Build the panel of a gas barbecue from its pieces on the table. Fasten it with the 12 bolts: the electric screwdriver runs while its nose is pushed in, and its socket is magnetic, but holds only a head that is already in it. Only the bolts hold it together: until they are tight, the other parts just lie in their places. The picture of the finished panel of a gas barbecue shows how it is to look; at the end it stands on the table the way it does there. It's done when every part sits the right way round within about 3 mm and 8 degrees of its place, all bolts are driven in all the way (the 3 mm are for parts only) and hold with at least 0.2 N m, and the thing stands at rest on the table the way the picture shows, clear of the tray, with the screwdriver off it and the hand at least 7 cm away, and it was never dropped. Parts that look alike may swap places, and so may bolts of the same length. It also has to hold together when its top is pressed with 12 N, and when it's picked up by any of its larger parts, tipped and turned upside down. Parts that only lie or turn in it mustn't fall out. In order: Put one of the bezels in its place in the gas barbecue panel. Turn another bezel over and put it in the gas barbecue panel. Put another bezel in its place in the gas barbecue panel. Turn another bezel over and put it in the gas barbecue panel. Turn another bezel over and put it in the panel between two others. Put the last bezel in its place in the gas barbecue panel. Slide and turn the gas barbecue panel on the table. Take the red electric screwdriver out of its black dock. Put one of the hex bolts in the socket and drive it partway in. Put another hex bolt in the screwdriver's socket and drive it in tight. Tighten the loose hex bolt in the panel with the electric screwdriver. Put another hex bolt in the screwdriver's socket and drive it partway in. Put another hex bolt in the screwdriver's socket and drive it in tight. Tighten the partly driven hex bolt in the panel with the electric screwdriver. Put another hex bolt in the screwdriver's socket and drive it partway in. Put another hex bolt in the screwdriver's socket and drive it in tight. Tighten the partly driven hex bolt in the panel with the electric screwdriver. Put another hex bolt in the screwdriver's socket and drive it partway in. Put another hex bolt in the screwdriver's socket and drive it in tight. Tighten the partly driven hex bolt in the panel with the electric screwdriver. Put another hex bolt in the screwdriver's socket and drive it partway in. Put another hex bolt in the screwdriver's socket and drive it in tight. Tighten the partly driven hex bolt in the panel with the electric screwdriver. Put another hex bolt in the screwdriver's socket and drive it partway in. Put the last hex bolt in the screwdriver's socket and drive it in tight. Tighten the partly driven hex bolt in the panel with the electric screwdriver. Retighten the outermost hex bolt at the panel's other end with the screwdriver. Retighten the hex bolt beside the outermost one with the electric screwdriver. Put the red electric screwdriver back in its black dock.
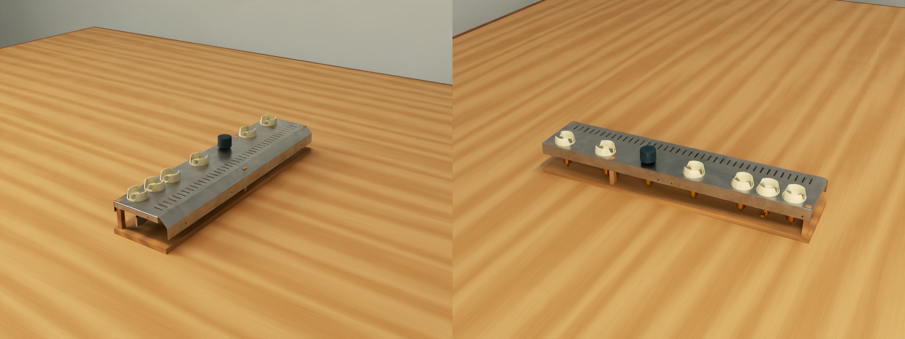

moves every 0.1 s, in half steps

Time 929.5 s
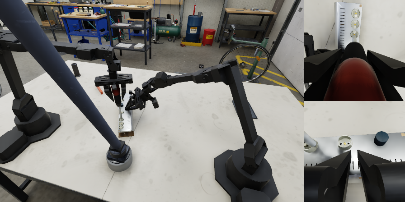C538 R469632404429570491490503599008 L464604386505600496401505491034

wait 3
R497494502 L502484499
R498502501 L503490500500500497500
R502510499502498499500 L503498500500500500500
R505520496499498496500 L501508502500500503500
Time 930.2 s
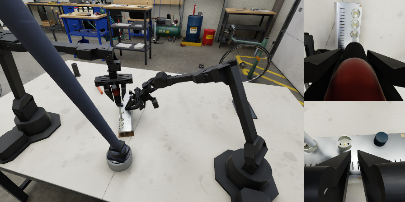C538 R469631404429569491489502599009 L464604386505600496401505491034

R506528495 L500516503501500504500
R508528494498498494500 L500516503
L500512503501500504500
hold
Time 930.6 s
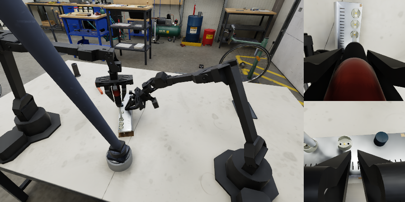C538 R469632404429569491490502599008 L465605386504600496401504491034

hold
hold
L498510501
L498512501
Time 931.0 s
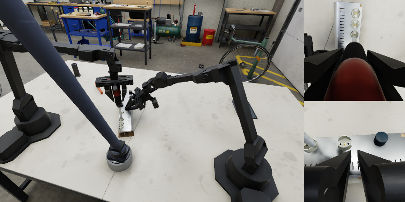C538 R469632404429569491490502599008 L465605386504600496401504491034

hold
L500510500500500503500
L502490499500500497500
L504466499501500492500
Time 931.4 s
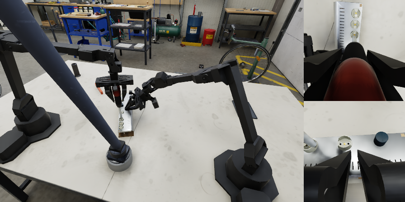C538 R469632404429569491490502599008 L465605386504600496401504491034

L507458500500500490500
hold
hold
L507466500500500490500
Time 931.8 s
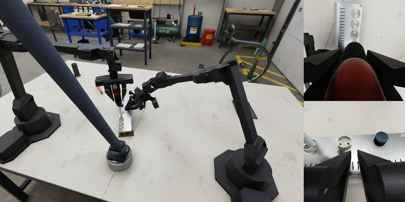C538 R469632404429569491490502599008 L465604386504600496401504491034

hold
hold
hold
hold
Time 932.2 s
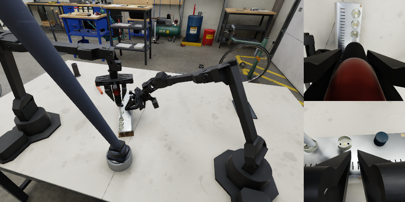C538 R469632404429569491490502599008 L465604386504600496401504491034

hold
hold
hold
hold
hold
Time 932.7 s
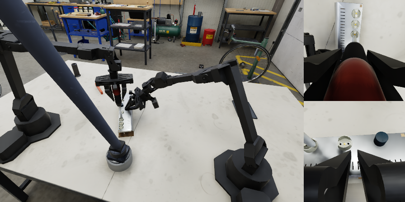C538 R469632404429569491490502599008 L465604386505600496401504491034

hold
hold
hold
hold
hold
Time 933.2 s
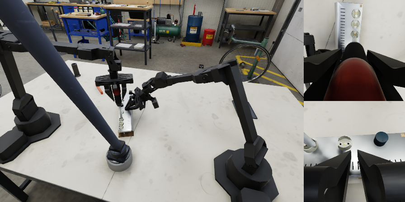C538 R469632404429569491490502599008 L465604386505600496401504491034

hold
hold
hold
hold
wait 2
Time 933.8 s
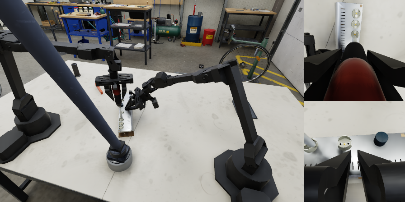C538 R469632404429569491490502599008 L465604386505600496401504491034

hold
hold
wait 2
L504474499
L506488501500500497500
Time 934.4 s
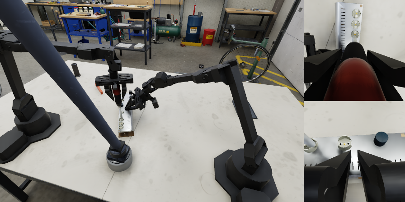C538 R469632404429569491490502599008 L465604386505600496401504491034

L506502501500500500500
L504514502501500504500
L501520502499500506500
L500518503
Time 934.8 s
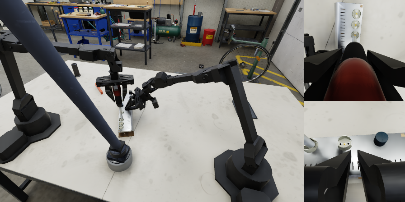C538 R469632404429569491490502599008 L465605386504600496400503491034

hold
L497516507
L499516508
L500516507502500503500
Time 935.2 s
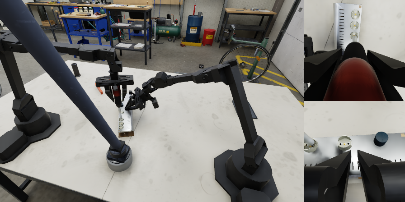C538 R469632404429569491490502599008 L465605386503600495401503490035

hold
L500518500
hold
hold
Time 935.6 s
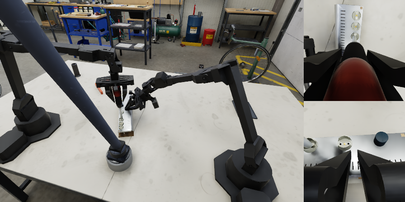C538 R469632404429569491490502599008 L465605385504600495400503491035

hold
hold
hold
hold
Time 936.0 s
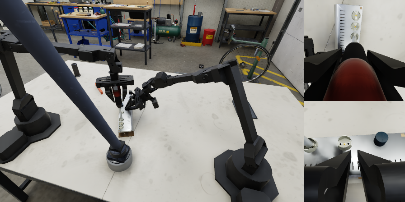C538 R469632404429569491490502599008 L465605385503600495400503491035

L498518511501500504500
L500516510
hold
hold
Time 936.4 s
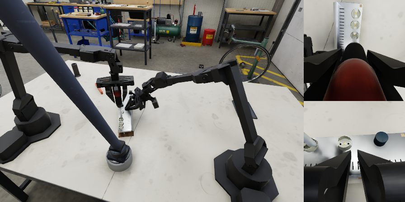C538 R469632404429569491490502599008 L465606386503600495400502491035

hold
hold
L497512502
hold
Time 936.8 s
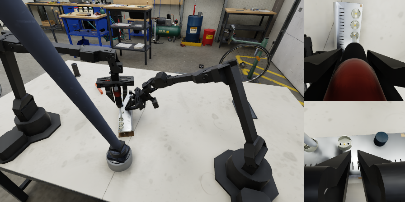C538 R469632404429569491490502599008 L465606386503600495400502491035

L497514500501500504500
hold
hold
hold
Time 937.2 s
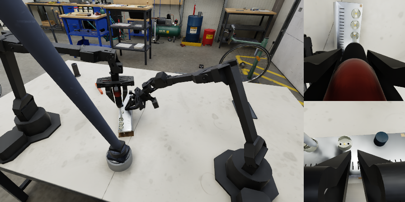C538 R469632404429569491490502599008 L465606386503600496401502490035

hold
hold
hold
L497510500500502503500
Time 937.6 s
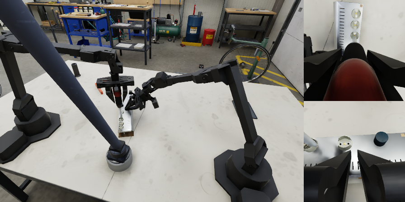C538 R469632404429569491490502599008 L465606386503600496401502490035

L500490500500500497500
L503464500501496492500
L504454499500496490500
L506452498500498490500
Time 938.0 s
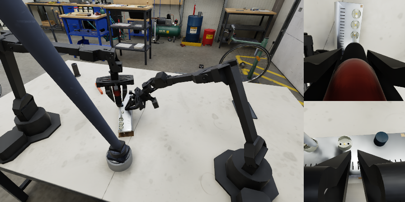C538 R469632404429569491490502599008 L465605386503600496401503488035

L506450495
L506448491500502490500
L503446488502504489500
L504446485501504487500
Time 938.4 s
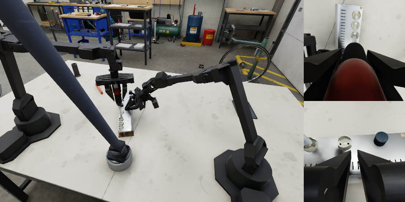C538 R469632404429569491490502599008 L465603385503600496401503489035

L504448485501504487500
L504450485501504487500
L503456488
hold
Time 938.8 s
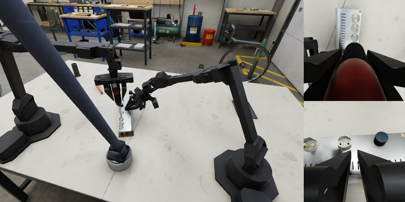C538 R469632404429569491490502599008 L465601383504600496400503491035

L503462493
hold
hold
hold
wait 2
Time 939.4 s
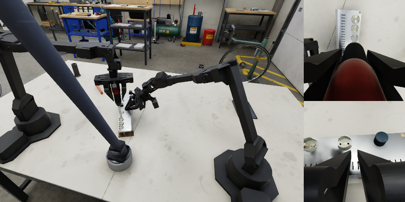C538 R469632404429569491490502599008 L465601383504600496400504491035

hold
hold
hold
hold
hold
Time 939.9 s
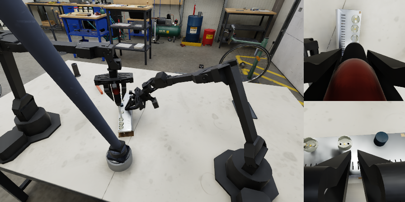C538 R469632404429569491490502599008 L465601383504600496400504491035

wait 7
L503464498500502490500
hold
hold
hold
hold
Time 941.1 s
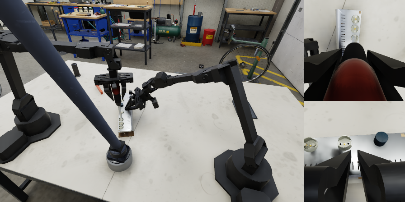C538 R469632404429569491490502599008 L465601383504600496400504491035

hold
hold
hold
hold
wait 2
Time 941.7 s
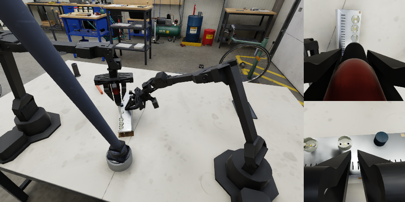C538 R469632404429569491490502599008 L465601383504600496400504491035

hold
hold
hold
hold
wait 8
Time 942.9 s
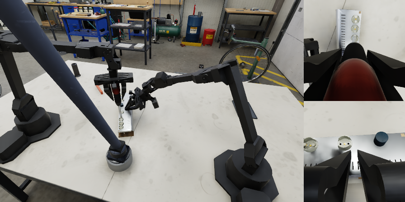C538 R469632404429569491490502599008 L465601383504600496400504492035

hold
hold
hold
hold
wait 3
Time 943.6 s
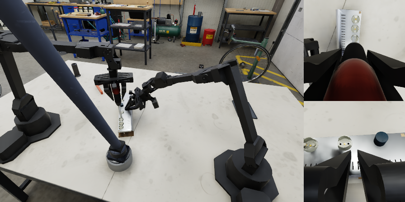C538 R469632404429569491490502599008 L465601383504600496400504492035

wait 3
L502472499
L501482502500500493500
L500492503501498494500
L498492504
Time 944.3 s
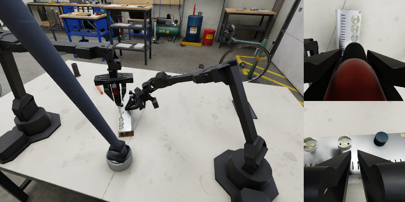C538 R469632404429569491490502599008 L465602383504600496400504491035

hold
hold
hold
hold
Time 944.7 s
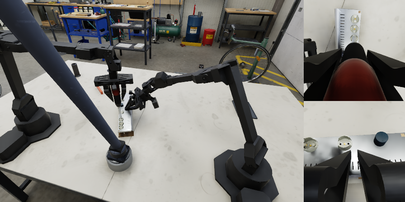C538 R469632404429569491490502599008 L465602383504600496400504491035

hold
hold
hold
hold
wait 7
